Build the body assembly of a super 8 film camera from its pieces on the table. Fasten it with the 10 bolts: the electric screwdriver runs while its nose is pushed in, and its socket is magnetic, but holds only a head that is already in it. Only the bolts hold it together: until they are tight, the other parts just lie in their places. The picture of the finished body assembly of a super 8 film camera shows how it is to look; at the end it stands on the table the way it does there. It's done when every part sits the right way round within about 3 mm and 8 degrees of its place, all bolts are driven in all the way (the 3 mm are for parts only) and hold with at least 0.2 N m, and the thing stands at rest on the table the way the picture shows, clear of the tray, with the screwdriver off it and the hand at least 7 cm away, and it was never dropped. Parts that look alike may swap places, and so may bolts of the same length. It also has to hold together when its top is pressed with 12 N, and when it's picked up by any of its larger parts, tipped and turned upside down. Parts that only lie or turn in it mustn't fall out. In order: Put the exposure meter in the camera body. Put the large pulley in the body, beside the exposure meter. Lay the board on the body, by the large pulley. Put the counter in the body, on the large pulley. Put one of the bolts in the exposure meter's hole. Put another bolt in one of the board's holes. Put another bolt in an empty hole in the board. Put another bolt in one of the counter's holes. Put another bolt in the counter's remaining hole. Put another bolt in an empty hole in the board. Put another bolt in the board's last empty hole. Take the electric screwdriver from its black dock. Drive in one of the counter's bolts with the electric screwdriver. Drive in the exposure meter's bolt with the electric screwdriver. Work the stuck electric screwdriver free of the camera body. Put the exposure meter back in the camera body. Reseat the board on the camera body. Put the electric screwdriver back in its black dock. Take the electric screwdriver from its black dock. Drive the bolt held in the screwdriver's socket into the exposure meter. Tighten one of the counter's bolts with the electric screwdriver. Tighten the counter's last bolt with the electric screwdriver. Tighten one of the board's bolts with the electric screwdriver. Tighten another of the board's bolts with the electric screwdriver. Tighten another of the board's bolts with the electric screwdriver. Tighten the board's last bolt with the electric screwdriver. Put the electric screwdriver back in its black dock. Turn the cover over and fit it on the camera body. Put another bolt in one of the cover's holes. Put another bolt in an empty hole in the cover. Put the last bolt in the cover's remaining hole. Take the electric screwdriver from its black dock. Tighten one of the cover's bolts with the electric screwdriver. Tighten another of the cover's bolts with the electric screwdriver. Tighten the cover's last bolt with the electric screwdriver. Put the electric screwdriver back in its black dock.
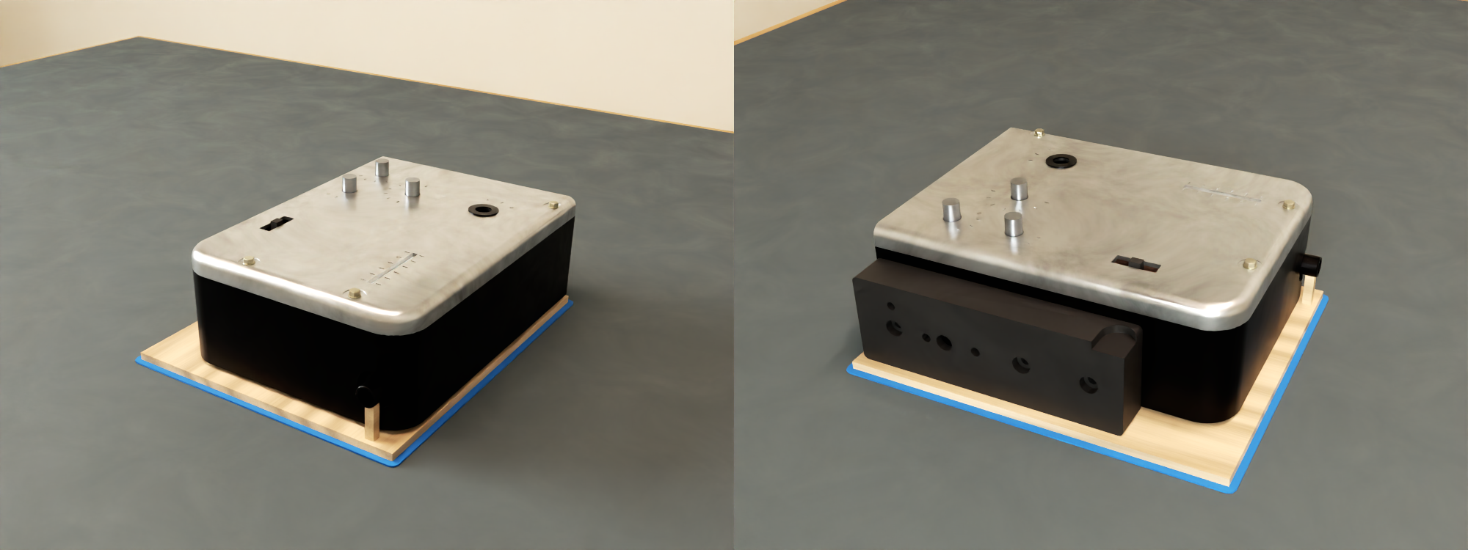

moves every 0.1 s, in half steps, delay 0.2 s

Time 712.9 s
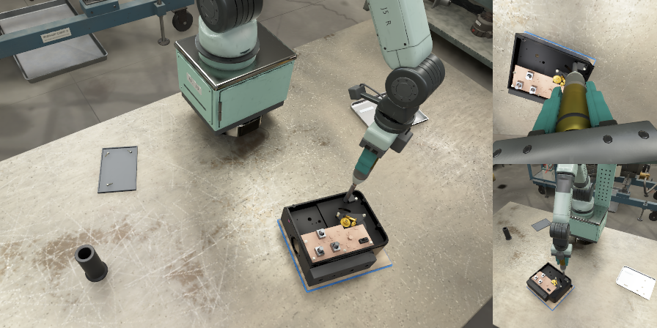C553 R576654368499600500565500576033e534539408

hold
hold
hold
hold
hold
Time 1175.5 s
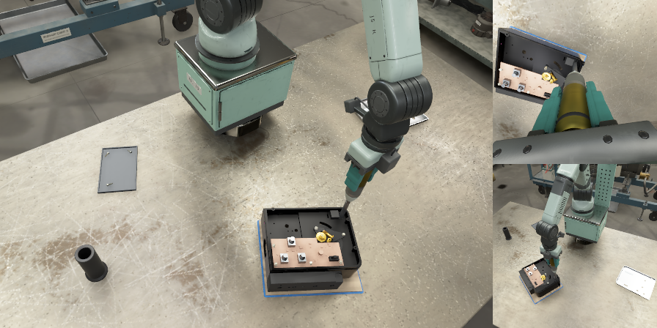C553 R570655357504600500582497557034e541541410

R499512503
hold
R498510501
hold
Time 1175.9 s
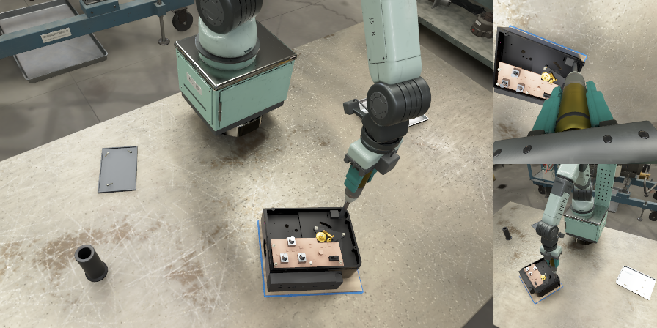C553 R570656357504600499582497557034e541542410

hold
hold
hold
hold
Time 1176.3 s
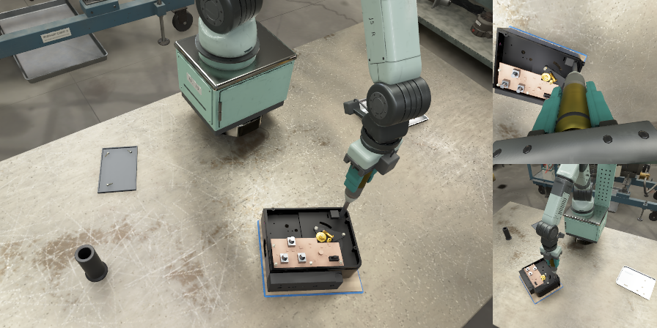C553 R570656357504600500582497557034e541542410

hold
hold
hold
hold
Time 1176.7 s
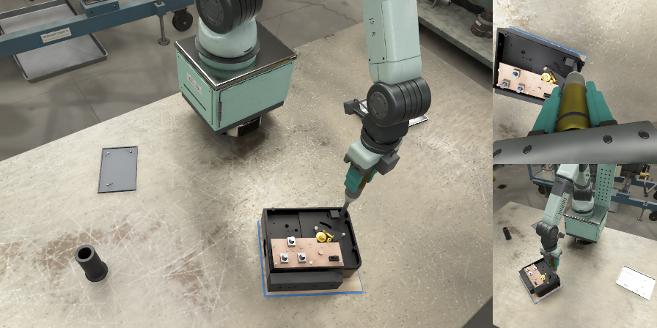C553 R570656357504600500582497557034e541542410

hold
hold
hold
hold
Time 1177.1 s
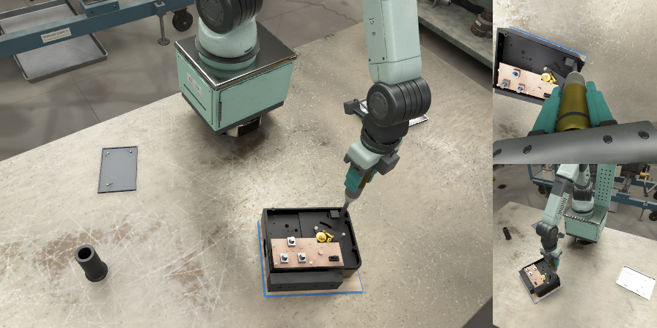C553 R570656357504600500582497557034e541542410

hold
hold
hold
hold
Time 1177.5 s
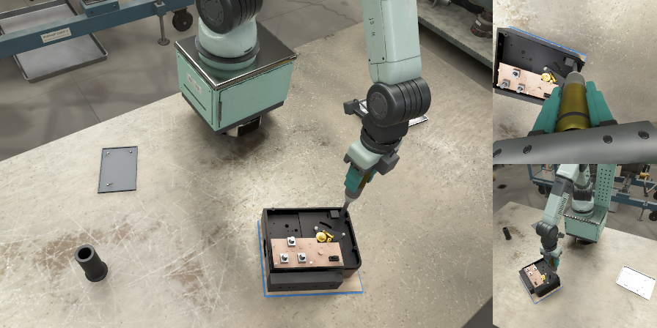C553 R570656357504600500582497557034e541542410

hold
hold
hold
R498508501499500498500
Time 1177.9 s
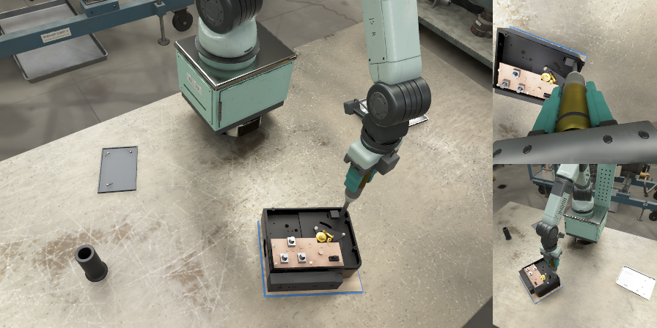C553 R570656357504600500582497557034e541542410

R496504500501500497500
R494502499501500497500
R494500499502500496500
R493500497
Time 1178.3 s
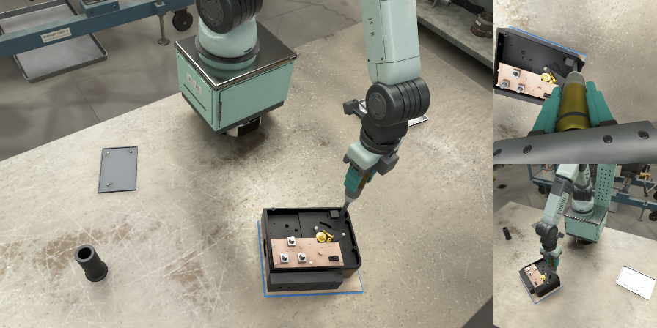C553 R570656357505600500582496557034e540541409

R494500499502500496500
R494504499
R496508500
R497512499
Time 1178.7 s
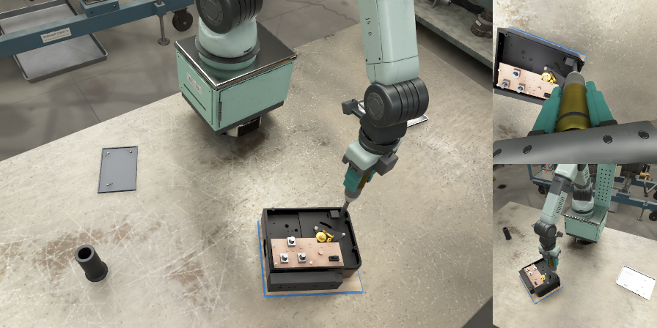C553 R569655356506600501582494557034e540541409

R497514499
hold
R496510500
hold
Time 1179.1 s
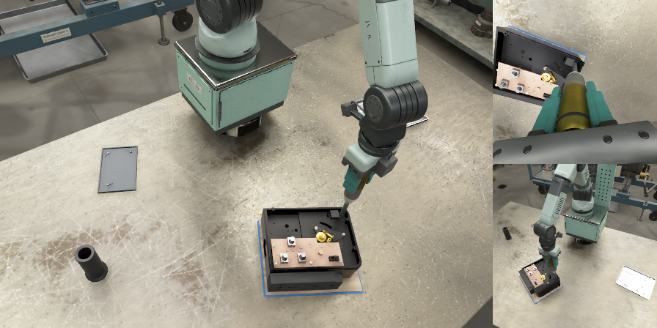C553 R569656356506600502581494558034e540542408

hold
R496506500
R496498500
R496494500
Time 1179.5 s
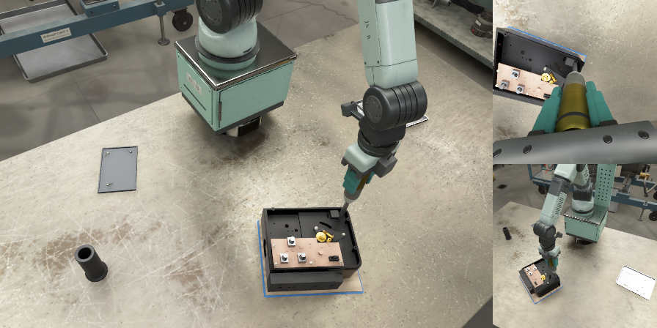C553 R569656356506600502582494557034e540542408

hold
hold
hold
R496504500
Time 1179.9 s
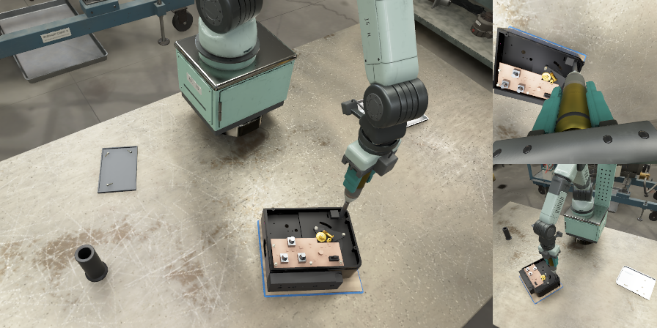C553 R569655356506600502582494557034e539541409

R496510500
R496512500
R496512500
R496512500
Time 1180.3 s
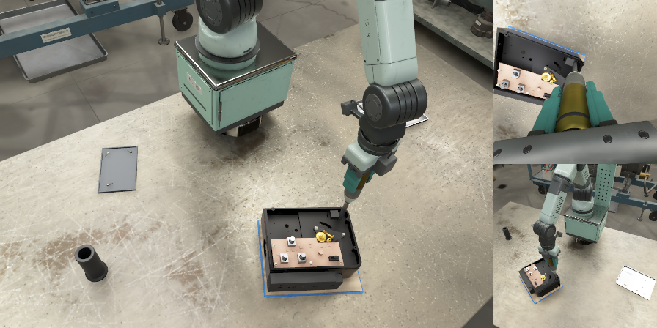C553 R569656356507600502582494557034e539541408

hold
hold
hold
hold
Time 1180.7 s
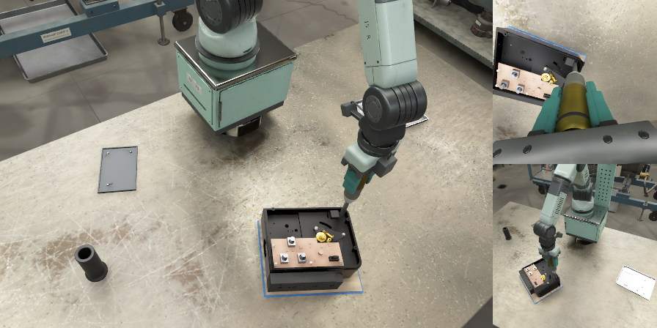C553 R569656356506600502582494557034e540542408

hold
hold
hold
hold
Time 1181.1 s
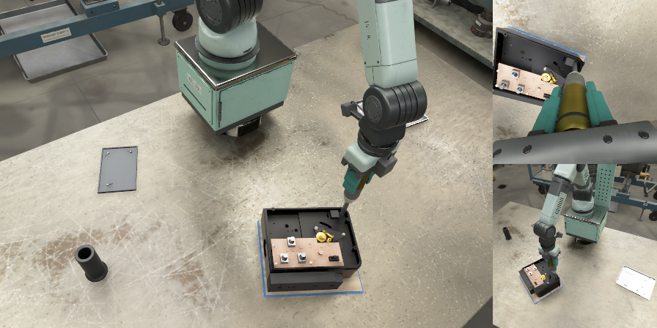C553 R569656356506600502582494557034e540542408

hold
hold
hold
hold
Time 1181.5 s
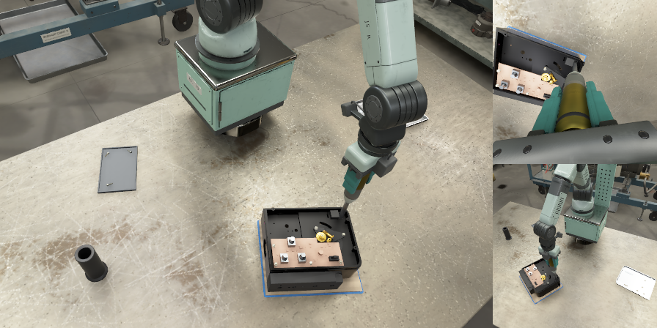C553 R569656356506600502582494557034e540542408

hold
hold
hold
hold
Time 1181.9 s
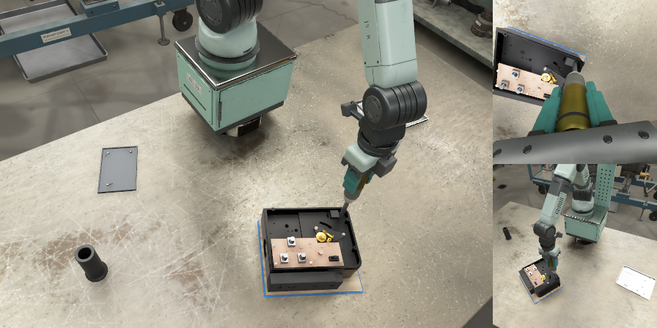C553 R569656356506600502582494557034e540542408

hold
hold
hold
hold
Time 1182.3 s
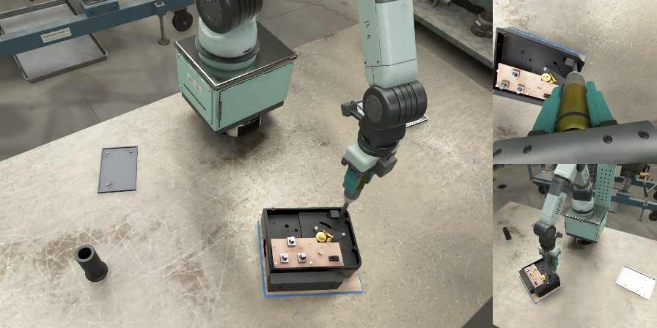C553 R569656356506600502582494557034e540542408

hold
hold
R496506498503500498500
R496502493
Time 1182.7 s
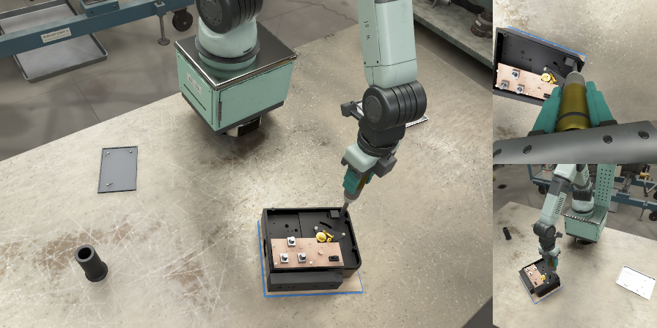C553 R569656356507600502582494557034e540542408

R496500493505500497500
R495500492505500497500
R496500493505500497500
R496502493505500497500
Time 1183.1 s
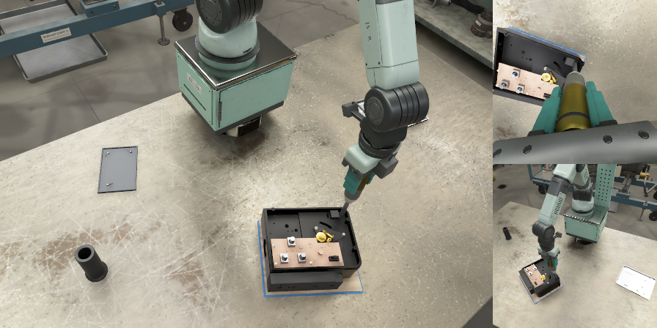C553 R569656355506600504582493557034e540542407

R497508495
R495512496
R495512496
R493512497
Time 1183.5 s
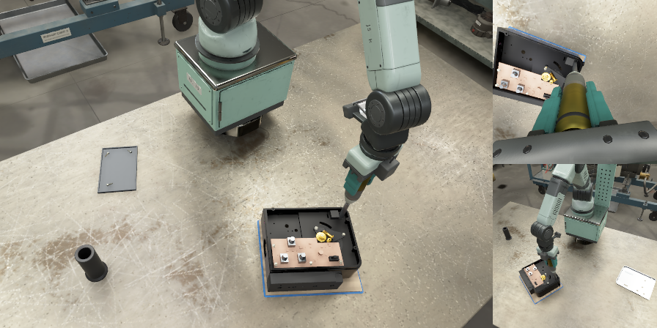C553 R569656355506600505582493557034e540543406

hold
hold
hold
R495508496
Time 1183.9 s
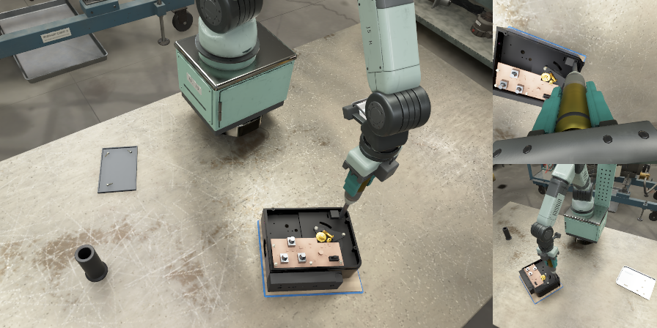C553 R569656355506600505581492557034e540543406

R495500496
R495494496
hold
hold
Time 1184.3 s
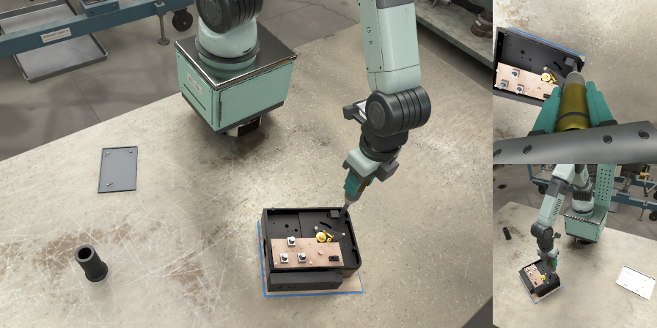C553 R569656355506600505582492557034e540543406

hold
R495504496
R495508496
R495512496
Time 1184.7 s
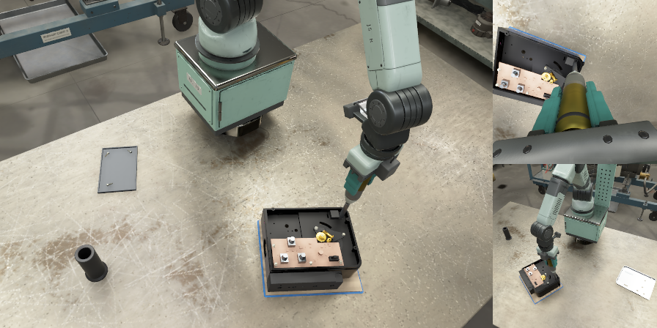C553 R569655355506600505582492557034e540543406

R496512498
R494512499
hold
hold
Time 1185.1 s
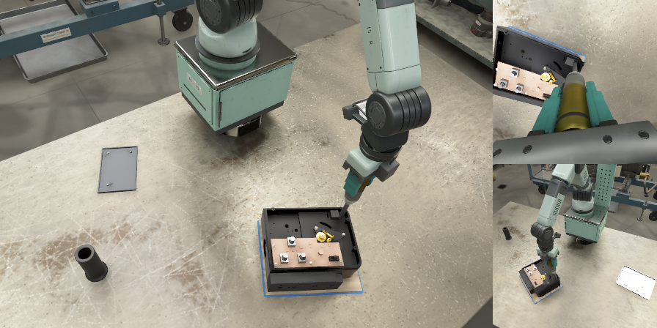C553 R569656355506600505581492558034e540543406

hold
hold
hold
hold
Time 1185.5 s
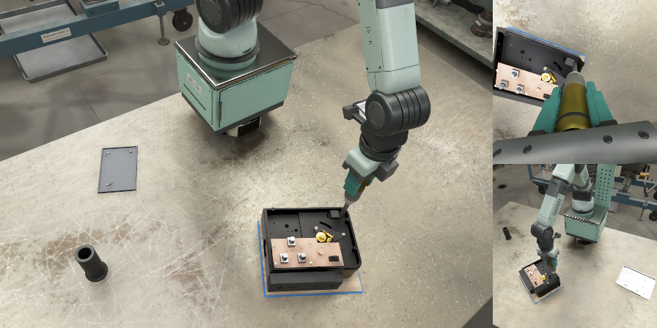C553 R569656355506600505582492557034e540543406

hold
hold
hold
hold
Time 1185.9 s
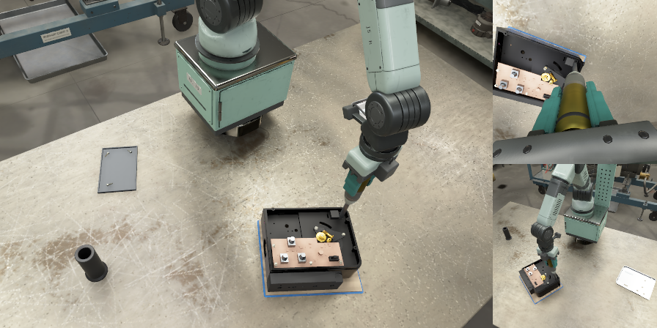C553 R569656355506600505582492557034e540543406

hold
hold
hold
hold
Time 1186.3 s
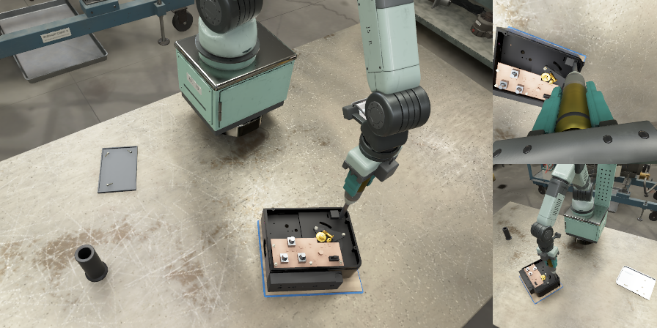C553 R569656355506600505582492557034e540543406

hold
hold
hold
hold
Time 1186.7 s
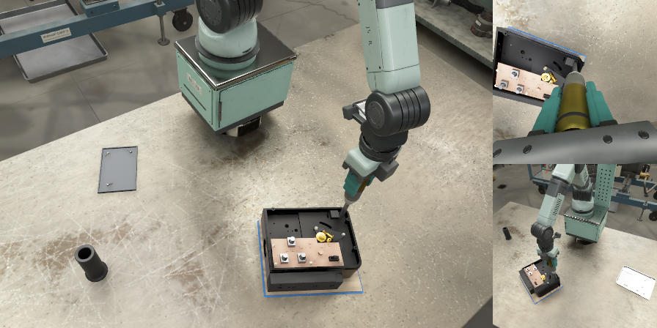C553 R569656355506600505582492557034e540543406

hold
hold
hold
R495510496
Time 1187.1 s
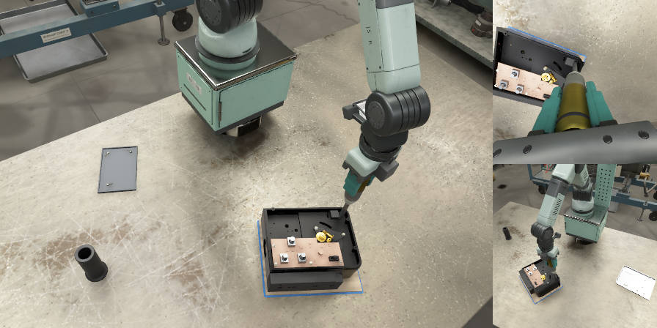C553 R569656355506600505582492557034e540543406

R499506494504502500500
R500504493506502501500
R502502492506500501500
R502500492507500503500
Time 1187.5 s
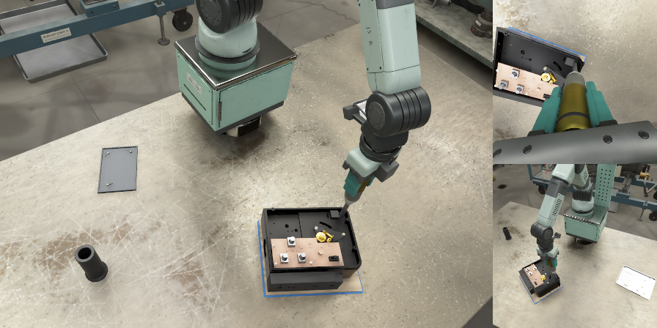C553 R570656354505600505582492557034e540543406

R502498492
R500500493
R500506493506500501500
R500512493
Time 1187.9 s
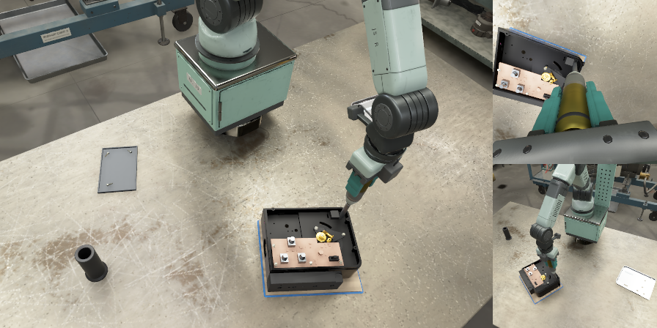C553 R570656354504600507582493557034e541544406

R500512493
R500512493
R499512494
hold
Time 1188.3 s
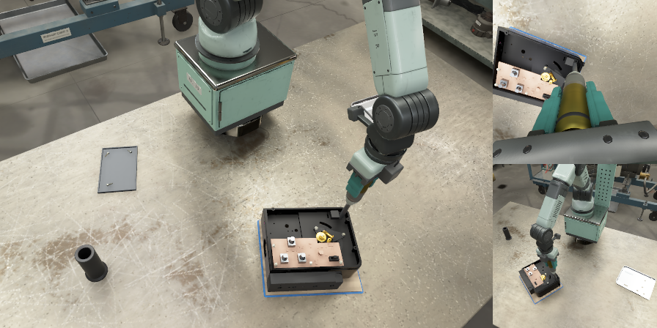C553 R571656354503600507582494557034e542545405

R499512494
R499510494
R499502494
R500496493
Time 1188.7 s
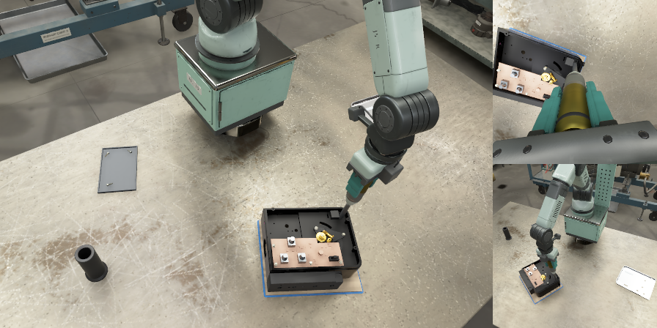C553 R571656354503600507582494557034e542545405

hold
hold
hold
R499502494
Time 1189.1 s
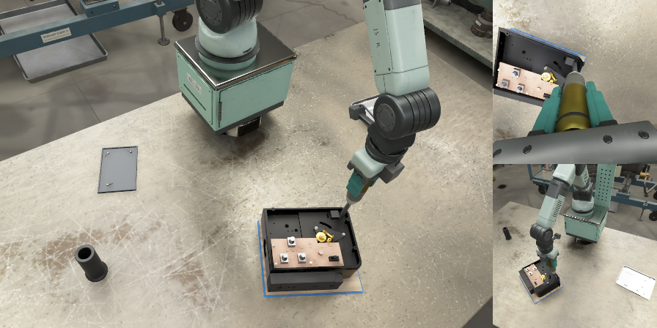C553 R571656354503600507582494557034e542544406

R499506494
R499512494
R499514494
R500512496
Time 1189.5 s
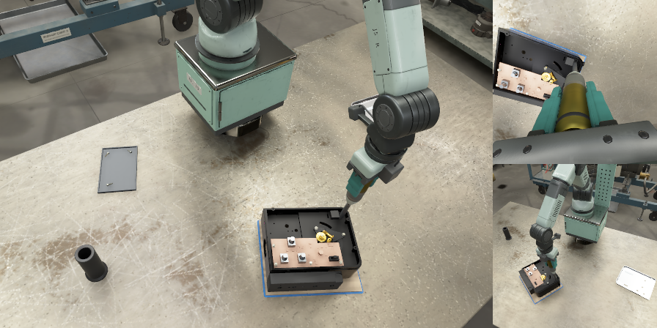C553 R571656354503600507582493557034e542545405

R500514496
hold
hold
hold
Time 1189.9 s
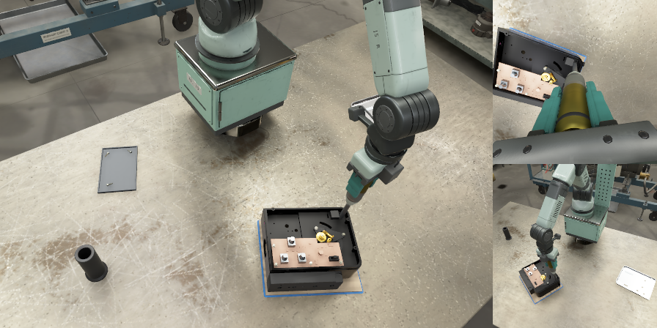C553 R571656354503600507582494557034e542545405

hold
hold
hold
hold
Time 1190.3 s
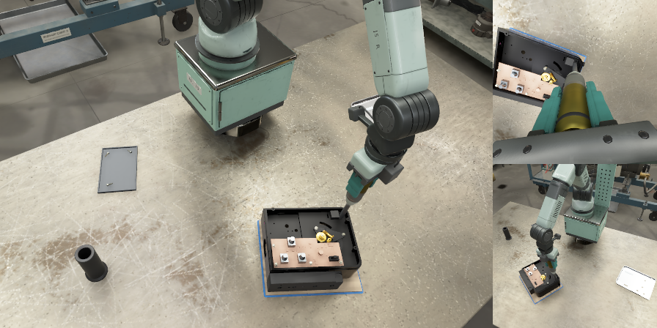C553 R571656354503600507582494557034e542545405

hold
hold
hold
hold
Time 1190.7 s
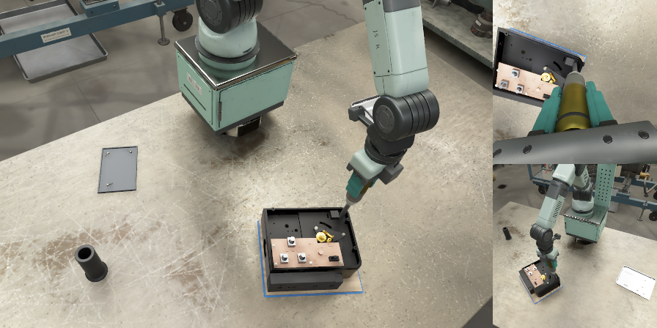C553 R571656354503600507582494557034e542545405

hold
hold
hold
hold
